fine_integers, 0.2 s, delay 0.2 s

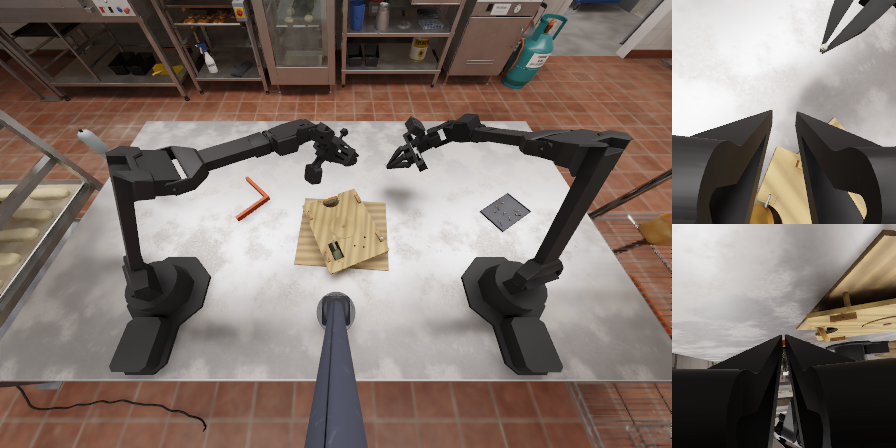R 456 -179 856, -13 80 -58, -99 -14 3, 2. L 424 -50 909, 29 -58 -76, -73 -65 22, 15. Head 0 60. Camera -93 0 1412, 50 0 -87, 0 -100 0
45606,-17927,85631,-17748,15697,9453,177,42393,-4975,90864,23936,-9573,7089,1503,6,10462

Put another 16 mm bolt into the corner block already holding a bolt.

43774,-10382,87227,-16836,14839,11509,0,42383,-4958,90872,23943,-9575,7083,1503,6,10462
